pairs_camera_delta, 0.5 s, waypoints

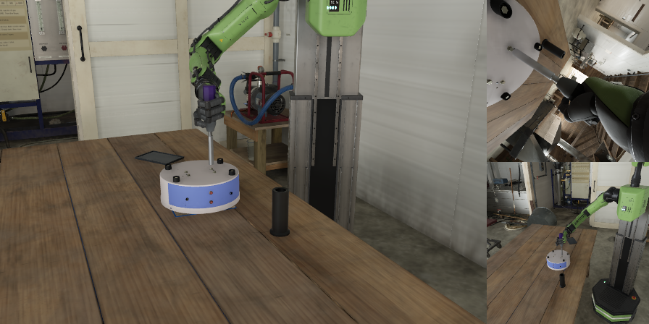R -122 -110 1194, -53 41 -74, 85 29 -45, 0, tips 35 64 103, 20 37 69, 6 37 68, -9 33 64. Base. Camera 508, -1 -95 -31

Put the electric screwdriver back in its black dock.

position x=+1 y=-9 z=-3 rotation rx=+0.4 ry=-1.3 rz=-0.5 thumb thumb_x=-1 thumb_y=+2 thumb_z=-1 index index_x=+1 index_y=+7 index_z=-12 middle middle_x=-1 middle_y=+8 middle_z=-11 ring ring_x=-1 ring_y=+9 ring_z=-13 | base forward=+0 left=+0 turn_left=+0.0
